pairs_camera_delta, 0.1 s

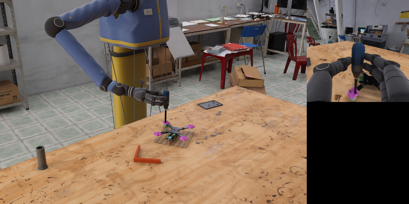R 61 -18 1869, 96 21 -16, -23 37 -90, 28, tips 0 -27 176, 15 24 178, -15 24 178. Base. Camera 893, 0 -93 -38

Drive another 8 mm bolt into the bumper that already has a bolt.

position x=-1 y=+3 z=+2 rotation rx=+0.1 ry=+0.0 rz=+0.2 grip=-15 thumb thumb_x=+0 thumb_y=+23 thumb_z=-9 index index_x=+0 index_y=-18 index_z=-6 middle middle_x=+0 middle_y=-19 middle_z=-7 | base forward=+0 left=+0 turn_left=+0.0
